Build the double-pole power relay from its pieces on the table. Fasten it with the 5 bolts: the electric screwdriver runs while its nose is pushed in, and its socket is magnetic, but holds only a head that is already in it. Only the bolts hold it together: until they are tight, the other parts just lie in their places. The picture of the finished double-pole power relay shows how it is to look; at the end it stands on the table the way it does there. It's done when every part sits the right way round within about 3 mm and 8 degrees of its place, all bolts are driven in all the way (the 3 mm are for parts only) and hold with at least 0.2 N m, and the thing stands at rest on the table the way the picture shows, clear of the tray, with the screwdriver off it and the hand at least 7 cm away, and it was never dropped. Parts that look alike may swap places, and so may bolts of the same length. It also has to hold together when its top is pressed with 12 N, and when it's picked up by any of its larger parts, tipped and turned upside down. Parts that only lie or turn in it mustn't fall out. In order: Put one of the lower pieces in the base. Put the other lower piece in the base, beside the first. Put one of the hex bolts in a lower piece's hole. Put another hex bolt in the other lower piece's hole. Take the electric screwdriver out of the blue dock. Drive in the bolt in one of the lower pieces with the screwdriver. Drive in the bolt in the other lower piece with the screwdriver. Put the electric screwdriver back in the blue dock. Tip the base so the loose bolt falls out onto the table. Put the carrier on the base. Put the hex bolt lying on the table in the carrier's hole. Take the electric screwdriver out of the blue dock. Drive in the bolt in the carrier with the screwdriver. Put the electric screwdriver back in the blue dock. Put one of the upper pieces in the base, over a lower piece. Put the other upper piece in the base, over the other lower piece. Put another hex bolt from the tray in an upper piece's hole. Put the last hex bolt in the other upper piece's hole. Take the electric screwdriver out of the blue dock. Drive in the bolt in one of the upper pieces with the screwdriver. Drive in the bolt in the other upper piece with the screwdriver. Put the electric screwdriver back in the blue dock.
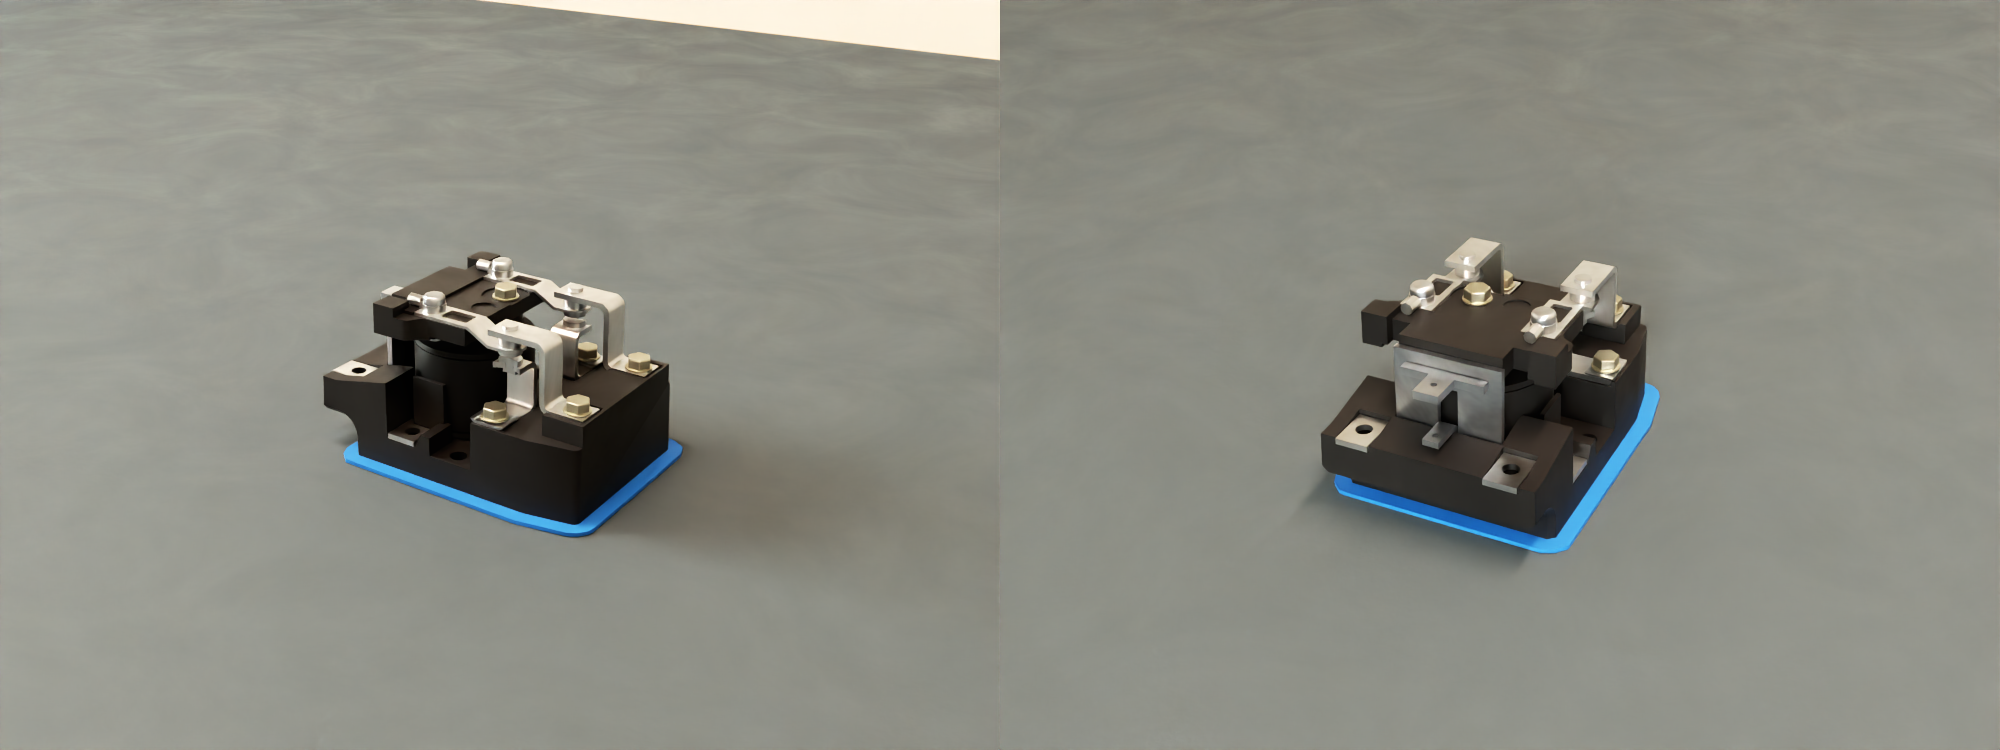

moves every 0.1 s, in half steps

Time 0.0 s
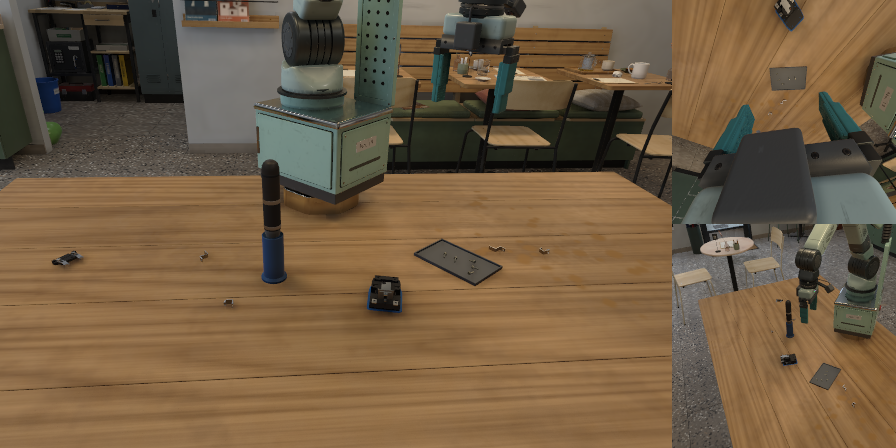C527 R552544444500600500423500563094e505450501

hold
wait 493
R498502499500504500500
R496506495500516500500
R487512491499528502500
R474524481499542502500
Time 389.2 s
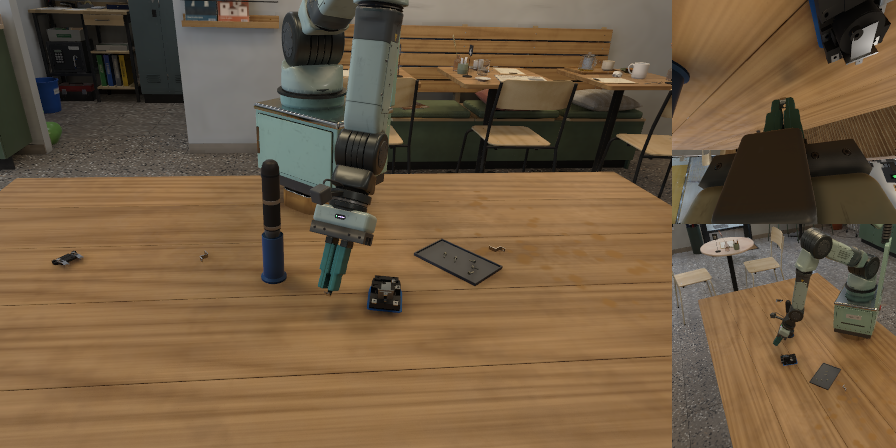C527 R498614416479586454591500458007e517484467

R545488522541540475500e611516547
R543488517530552478500
R532492517522560480500
R528494515517562482500
R524498515512562482500
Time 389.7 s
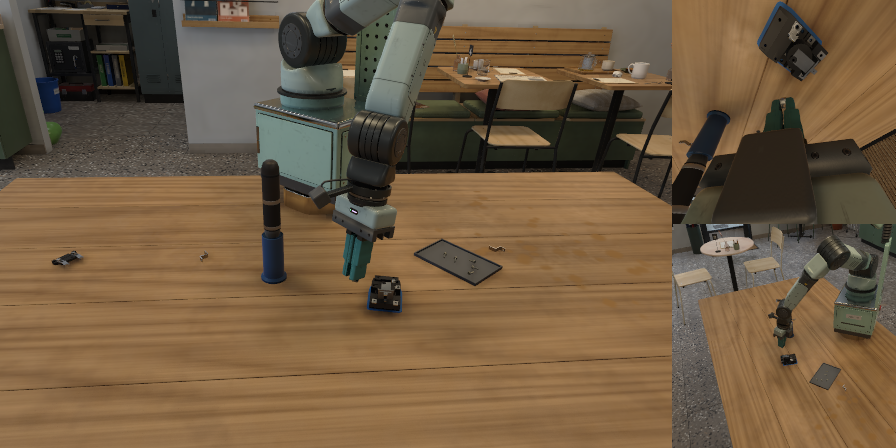C527 R509611422488599489565499424007e537490475

R524498515511562481500
R521500516507562479500
R522500514505562475500
R524502515500556470500
R525502516497550464500
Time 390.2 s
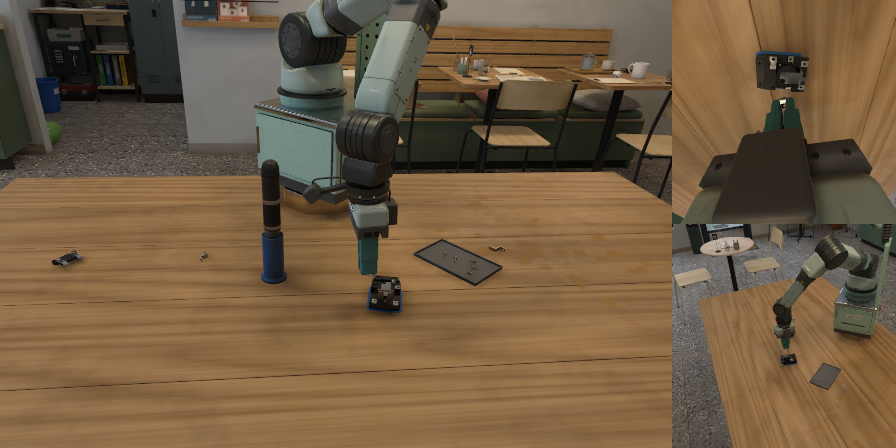C527 R516611426509600498507498400007e533489473

R522506514493534459500
R517510514490516456500
R509514512488506459500
R501516510491502467500
R496522507494500481500
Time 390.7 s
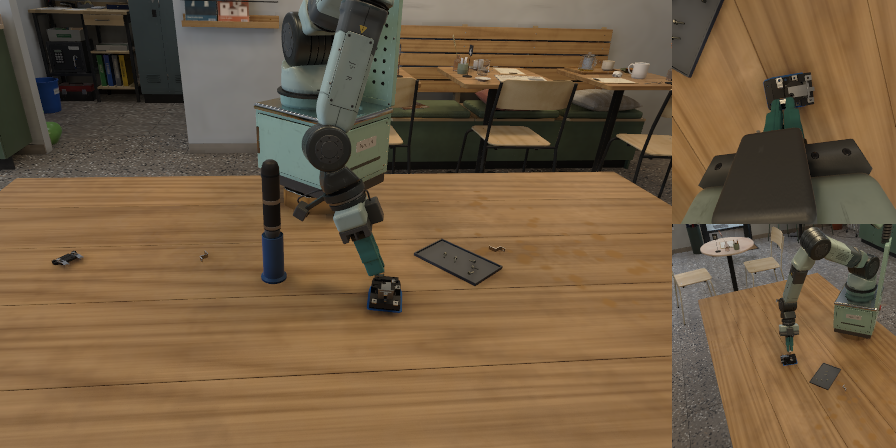C527 R519614430540591488488492401007e513486464

R491526504498500492500
R493518501
R497508501
R500502500
hold
R500502500
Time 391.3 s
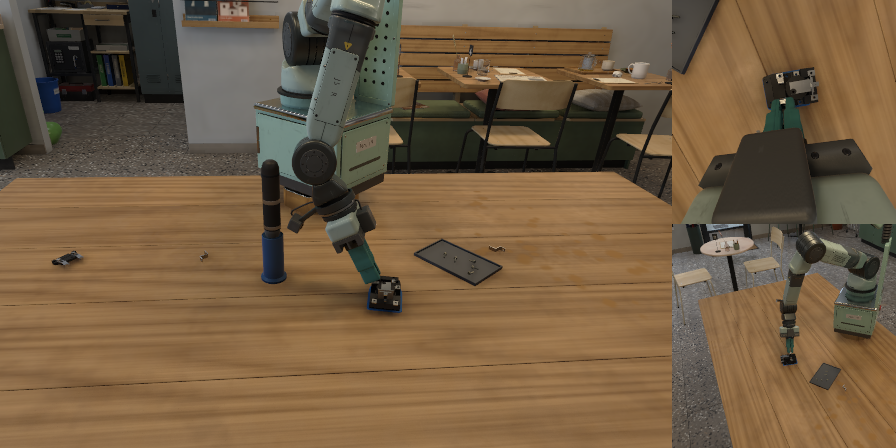C527 R518618430545588487488492401007e511490461

hold
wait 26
R502502501
hold
R502502501
R500502500
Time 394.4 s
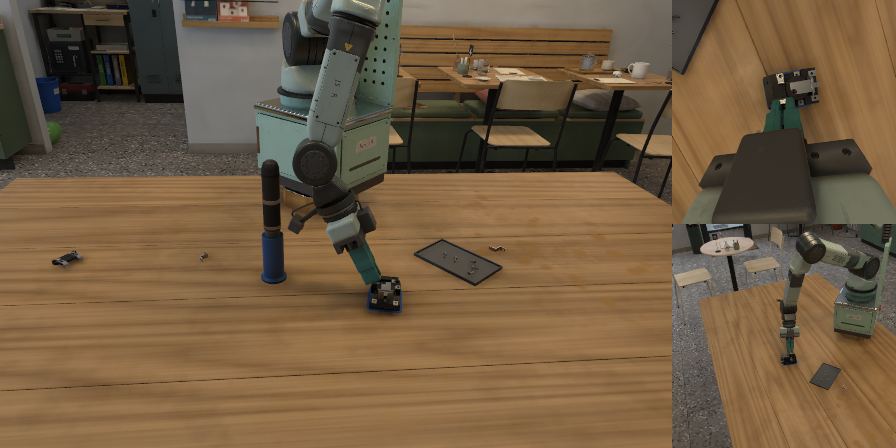C527 R518619430545588487488492401007e511491461

R500504500
hold
R500502500
R500502500
hold
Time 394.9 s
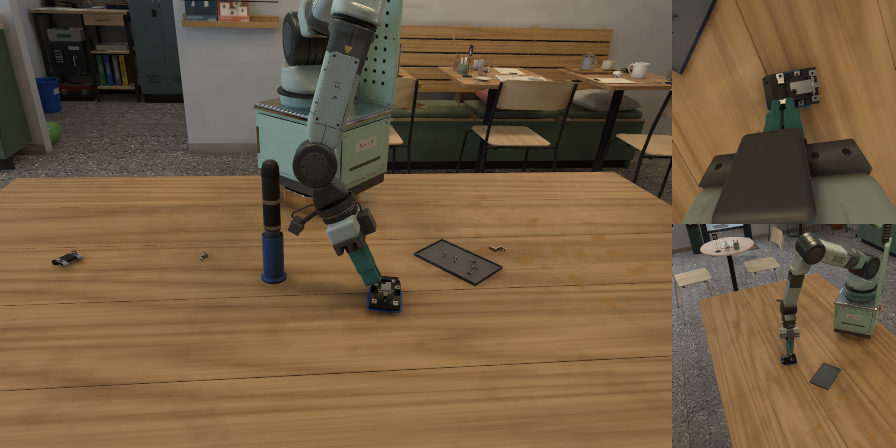C527 R518619430545588487488492401007e511491461

R500502500
hold
R500500500
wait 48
R500502500
hold
hold
R500502500
hold
hold
